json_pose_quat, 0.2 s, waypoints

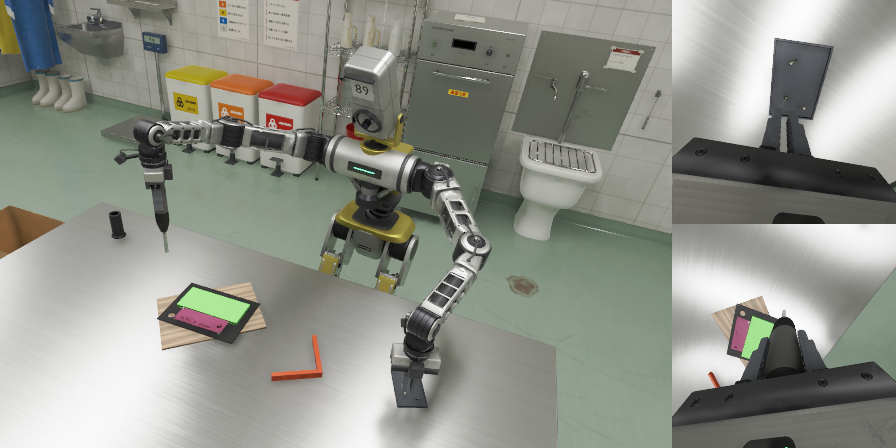R 552 -435 297, 0 0 -100, -72 -69 0, 38. L 571 368 54, 1 1 -100, -41 91 1, 10. Base. Camera 1355 479 986, -77 -35 -53, -46 89 9
{"right": {"position": [0.552, -0.435, 0.297], "rotation": [0.000, -0.919, 0.393, 0.000], "gripper": 0.038}, "left": {"position": [0.571, 0.368, 0.054], "rotation": [0.008, -0.208, 0.978, 0.005], "gripper": 0.010}, "base": [0.000, 0.000, 0.000]}

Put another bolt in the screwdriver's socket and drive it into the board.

{"right": {"position": [0.552, -0.435, 0.299], "gripper": 0.028}, "left": {"position": [0.571, 0.367, 0.049]}}
